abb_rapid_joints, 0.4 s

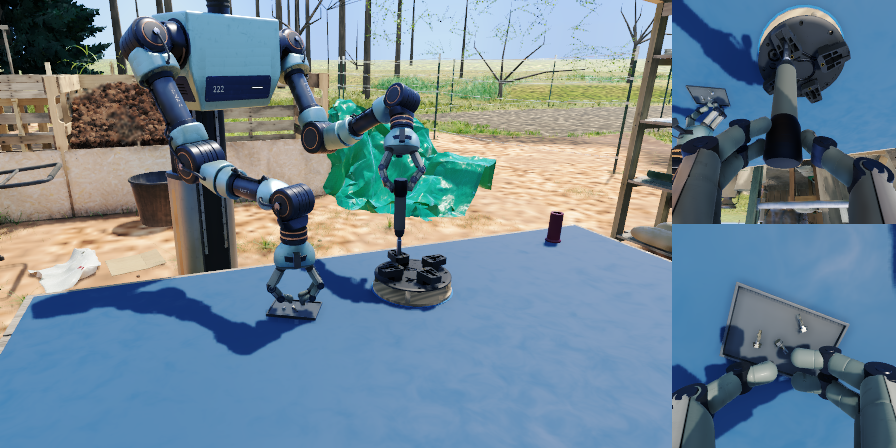R joints 26 -3 62 -3 -87 -52, 551 -213 789, 0 0 -100, 59 81 0, 11, tips 0 -14 130, 12 14 130, -12 13 131. L joints 30 -7 89 20 -98 -137, 620 91 1013, 31 -43 -85, 83 56 1, 26, tips 0 22 145, 12 -19 146, -12 -22 146. Torso joints 796. Base. Camera 1229 -867 1289, -62 72 -32, 76 65 0
T_ROB_R: MoveAbsJ [25.6,-2.7,61.7,-2.5,-87.0,-52.4], vmax, fine, tool0;
T_ROB_R: g_MoveTo 10.8;
T_ROB_R: Set_thumb [0.0,-14.3,129.7];
T_ROB_R: Set_index [11.5,13.7,130.4];
T_ROB_R: Set_middle [-11.5,13.4,130.6];
T_ROB_L: MoveAbsJ [30.0,-6.8,89.1,19.9,-98.2,-137.3], vmax, fine, tool0;
T_ROB_L: g_MoveTo 25.9;
T_ROB_L: Set_thumb [0.0,22.4,144.5];
T_ROB_L: Set_index [11.5,-19.4,146.1];
T_ROB_L: Set_middle [-11.5,-21.7,145.7];
Set_torso [795.8];
Set_base [0.0,0.0,0.0];

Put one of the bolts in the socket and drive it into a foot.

T_ROB_R: MoveAbsJ [25.7,-2.7,61.5,-2.5,-87.0,-52.4], vmax, fine, tool0;
T_ROB_R: g_MoveTo 11.0;
T_ROB_R: Set_thumb [0.0,-15.0,129.3];
T_ROB_R: Set_index [11.5,13.7,130.1];
T_ROB_R: Set_middle [-11.5,13.4,130.2];
T_ROB_L: MoveAbsJ [29.8,-6.8,88.6,19.8,-97.8,-137.3], vmax, fine, tool0;
T_ROB_L: g_MoveTo 11.0;
T_ROB_L: Set_thumb [0.0,1.0,136.2];
T_ROB_L: Set_index [11.5,-6.2,141.1];
T_ROB_L: Set_middle [-11.5,-2.0,138.1];
